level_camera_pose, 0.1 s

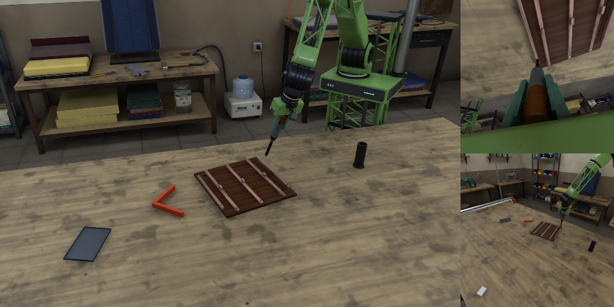R 179 668 1347, -23 94 24, -90 -11 -42, 30. Base. Camera 874, 0 50 87, 100 1 0
R545667587477594524410489458030 B500500500

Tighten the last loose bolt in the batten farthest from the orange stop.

R548662577485598515409493459020
